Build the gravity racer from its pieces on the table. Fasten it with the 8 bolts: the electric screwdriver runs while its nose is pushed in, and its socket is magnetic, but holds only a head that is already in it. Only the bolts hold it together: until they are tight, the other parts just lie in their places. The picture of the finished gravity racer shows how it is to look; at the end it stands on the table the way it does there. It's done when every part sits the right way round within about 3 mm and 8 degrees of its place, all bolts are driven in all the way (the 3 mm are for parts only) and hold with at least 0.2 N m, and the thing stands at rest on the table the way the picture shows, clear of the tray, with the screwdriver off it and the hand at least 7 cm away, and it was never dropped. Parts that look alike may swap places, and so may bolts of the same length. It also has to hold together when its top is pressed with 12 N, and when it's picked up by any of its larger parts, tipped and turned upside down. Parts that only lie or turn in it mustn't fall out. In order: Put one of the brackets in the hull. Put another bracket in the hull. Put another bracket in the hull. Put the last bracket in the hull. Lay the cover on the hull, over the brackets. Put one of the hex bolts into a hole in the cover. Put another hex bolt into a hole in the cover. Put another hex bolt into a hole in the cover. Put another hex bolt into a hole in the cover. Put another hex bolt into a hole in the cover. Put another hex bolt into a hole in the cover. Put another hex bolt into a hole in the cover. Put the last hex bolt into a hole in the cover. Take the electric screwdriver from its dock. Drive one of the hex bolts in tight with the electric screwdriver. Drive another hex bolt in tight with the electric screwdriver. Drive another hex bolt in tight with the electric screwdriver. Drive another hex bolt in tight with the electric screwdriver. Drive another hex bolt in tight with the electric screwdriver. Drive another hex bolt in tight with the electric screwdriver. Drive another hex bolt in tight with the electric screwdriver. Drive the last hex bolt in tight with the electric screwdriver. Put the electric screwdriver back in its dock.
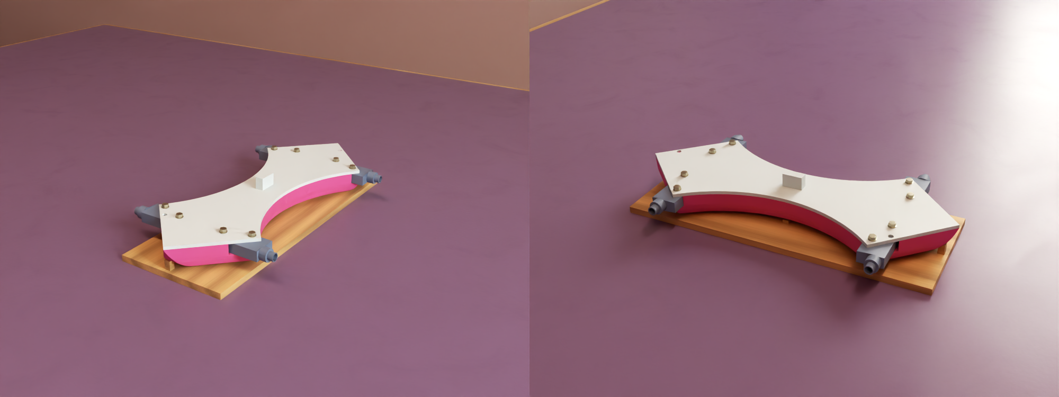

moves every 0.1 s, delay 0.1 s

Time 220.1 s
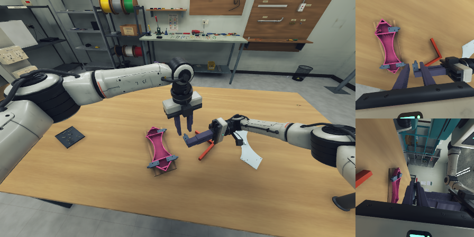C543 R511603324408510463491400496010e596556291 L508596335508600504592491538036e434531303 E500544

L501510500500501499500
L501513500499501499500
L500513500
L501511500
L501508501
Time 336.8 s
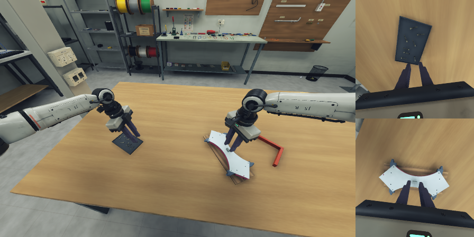C544 R566623329500600499463501593029e619532282 L450631345526596496514500599008e397553282 E500544

L501512503500499500500
L501512502500499500500
L501509500500499500500
L500505500
hold
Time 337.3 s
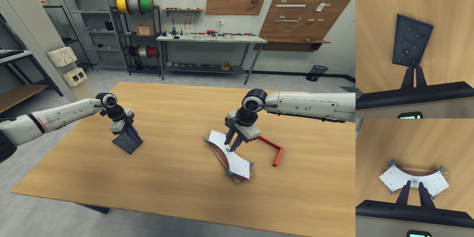C544 R566623329501600499463501593029e619532282 L450636345526596496513501599008e398555282 E500544

hold
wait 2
L500500500
L500502500500500499500
L500503500499500499500
L500504500
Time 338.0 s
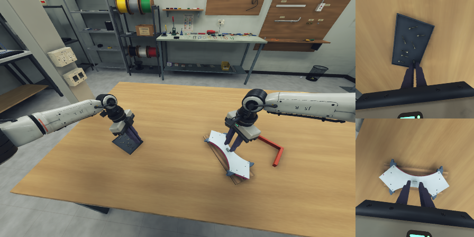C544 R566623329501600499463501593029e619532282 L450637345527596496512501599008e399556283 E500544

L501503500
L500502499
L500502499
L500503500
L500503500
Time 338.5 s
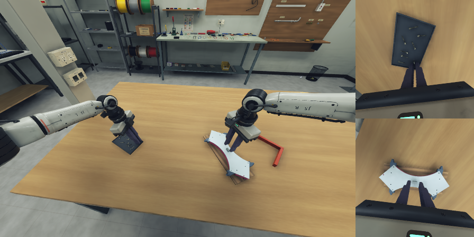C544 R566623329500600499463501593029e619532282 L450638345527596496513501599007e399556283 E500544

hold
hold
hold
hold
L500503500500500500492
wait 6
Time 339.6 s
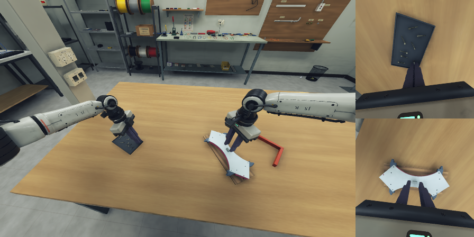C544 R566623329500600499463501593029e619532282 L450638346527596496512501599002e399556283 E500544

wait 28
R500496500 L500500499
R499491500499499501487 L500495499500501500500
R494483499496497503500 L502485498502506500500
R487477496493496505500 L505475496505512499500
R475477492490494508500e490494509 L511474492508518499500
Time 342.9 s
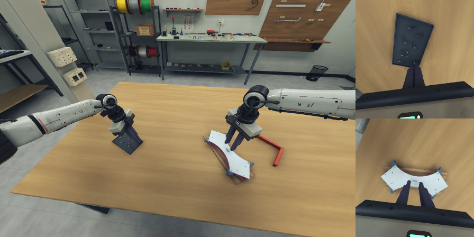C544 R564618329497600495460504592029e619530282 L451634345527596496519498598002e397554282 E500544

R463483487487491511500 L517477486510525499500e490496493
R454491485486490512500e478506518 L522482481512529499500
R450496484486490513500 L525488477512530499500
R450498484486491514500 L526491476512530499500
R451501485486491514500 L528494474512530499500
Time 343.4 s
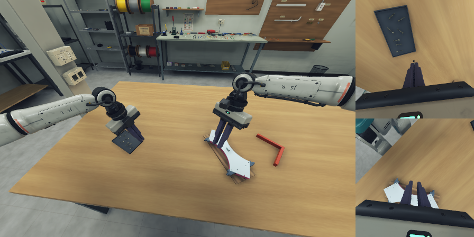C544 R539608322481594472446514583016e604530288 L456621337528596503560480577002e386550280 E500544

R451501485487492515500 L528495474512530500500e498497498
R451501484488492515500 L528495474512530501500
R454503483489493515500 L528495475513530501500
R457506482490494514500 L528497475513529501500
R467507485493496510500 L527496475513529502500
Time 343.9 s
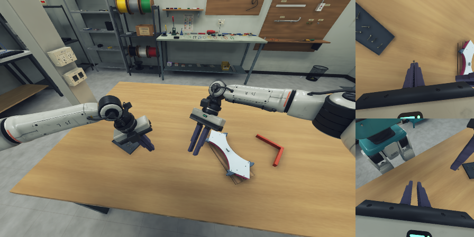C544 R515612312464574443428516567016e591547298 L478620321530595511593468519002e392552278 E500544

R480508489496498506500 L527496475513529503500
R491505494499499503500 L528496475513529503500
L529497475513529503500e516497513
R500500500 L529499476512528504500
L527502479511525504500
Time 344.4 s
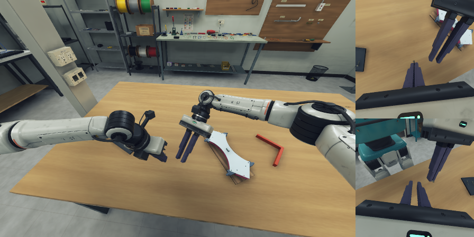C544 R507614308460568438424513563016e587551298 L494618307532593517588477459002e400551285 E500544

L520504484508518502500
L514504490505511501500
L508503495502505501500
L503501498501502500500
hold
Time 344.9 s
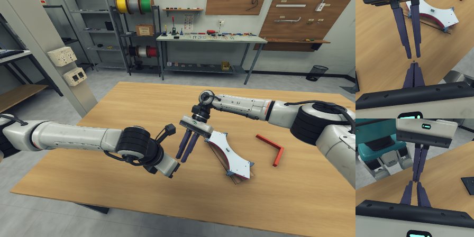C544 R507614308460568438424513564016e588551299 L502620301532593520576487437002e406552288 E500544

hold
hold
hold
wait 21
R499502499
R497504498
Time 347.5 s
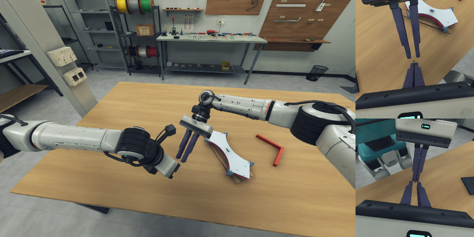C544 R507614308460568438424513564016e588551298 L502620301533592520576487436002e405552288 E500544

R496506496
R496506494
R497505495
R498504497
hold
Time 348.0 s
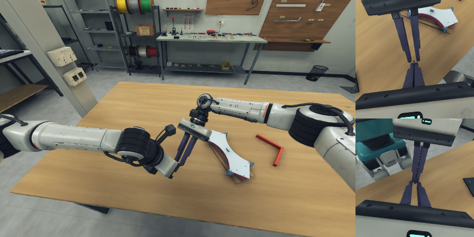C544 R505617305460568438424513564016e587553298 L502620301533592520576487436002e405552288 E500544

hold
R500500500501500500484
hold
hold
hold
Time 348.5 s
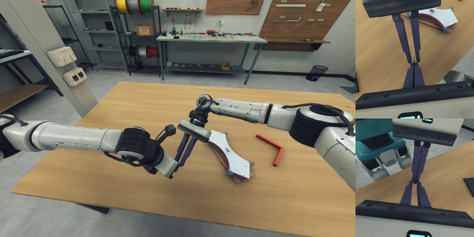C544 R505618305460568439424513564016e587553298 L502620301533592520576487436002e405552288 E500544

hold
hold
R500500500
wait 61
L500501500500500500514
L500501500500500500512
hold
hold
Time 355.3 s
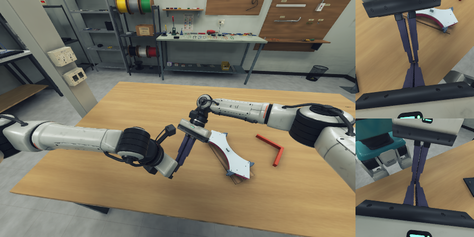C544 R505618305460568439424513564006e587553298 L502620301533592520576487436016e405553288 E500544

R501501501 L499498500
R504504504 L498495499
R510507509501501498500 L495490499500500501516
R519511517504502495500e503493500 L490482499500502503500
R528512525507502493500 L482478501500505505500
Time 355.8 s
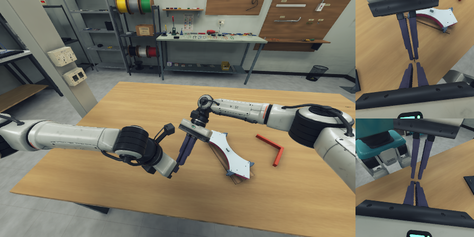C544 R507619307461569439424513564006e588553298 L501618301532592520576487436014e404551288 E500544

R536509530510503491500 L472482508500508508500
R541504531512504489500 L464489516500510510500
R543499531512504488500 L459496523499511511500
R543495530512504488500 L456501526499512512500
R543495529512504488500 L454505527499512512500e489490491
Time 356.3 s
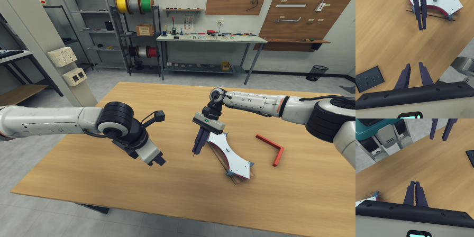C544 R527623323471585456431513571006e594546297 L485610307521597515566498425030e397542284 E500544

R543495529512504489500 L455507527499512511500
R543495530512504489500 L457509528498512511500
R543495529512504489500 L458510528497512512500
R542494530513505490500 L459508528497512511500
R541498529513505490500 L458508527497512511500
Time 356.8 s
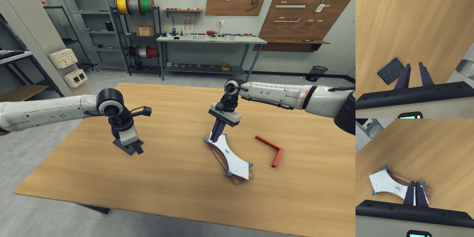C544 R548622340487597480441509580006e599538293 L457616323503600508545506411030e389541283 E500544

R537503525511504491500 L457509526497513511500
R530508520509503493500 L458511526496513510500
R519511513507502495500 L459513527496512510500
R509510506504501497500 L462517526496511510500
R503505502 L467521522496511509500
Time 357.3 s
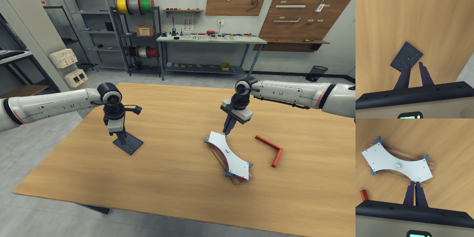C544 R566624352500600499447501585006e603536291 L433622338485599502522505402030e392542285 E500544

L475522517496509508500
L486519510498506505500
L494514504499503503500
hold
L500501500
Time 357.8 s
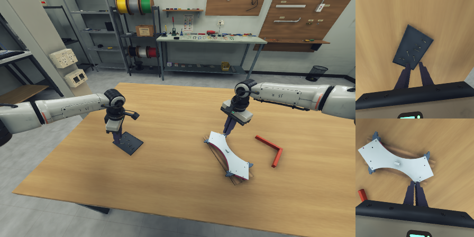C544 R567626353502600500448501585006e603536290 L421632345473596497508500400030e398546289 E500544

L500500500
hold
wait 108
L500501500500500500479
R501502502 L500505500
R501504504 L501510499
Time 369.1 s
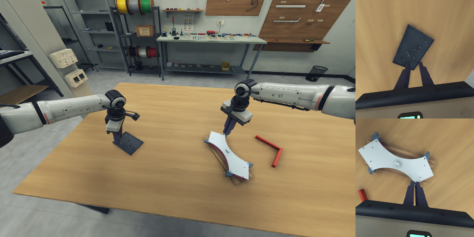C544 R567626353501600500448501585006e603537291 L421633346473596498508500400021e398546289 E500544

R501506505 L501513499
R502505505 L500512499
R501503503 L500507500
L500502500
hold
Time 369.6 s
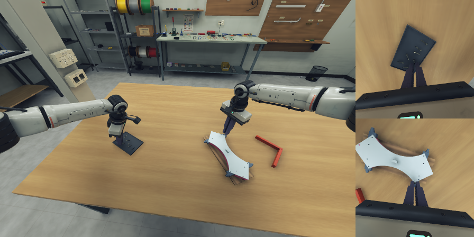C544 R567628355501600500448501585006e602538292 L421638345473596498508500400007e399549289 E500544

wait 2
R500501500 L500501500
R501502501501500499500 L500502500
R501503501 L500503500
R500504500 L500504500
L500504500
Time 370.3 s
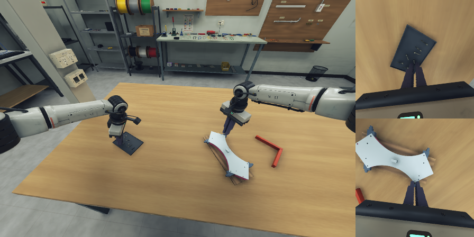C544 R568629355502600501448500585006e602538292 L421639345473596498508500400007e399549289 E500544

R499504500 L500503500
L500502500
R500505500 L500503500500500501500
L500504500
L500504501
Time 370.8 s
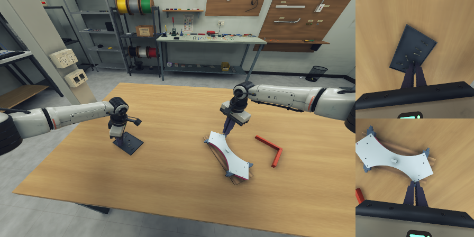C544 R568629355502600501448500585006e601538292 L421640345472596498508500400007e400550290 E500544

hold
hold
L500505501
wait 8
R499503499
hold
R499503499
hold
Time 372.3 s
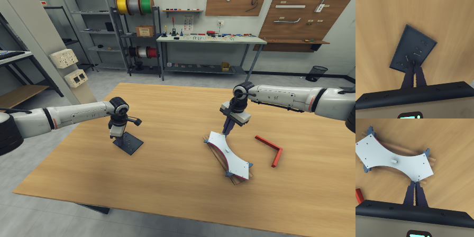C544 R567629355502600501448500585006e601539292 L421640345472596498508500400007e400550290 E500544

hold
hold
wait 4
R500502500
R500504500
R500505501
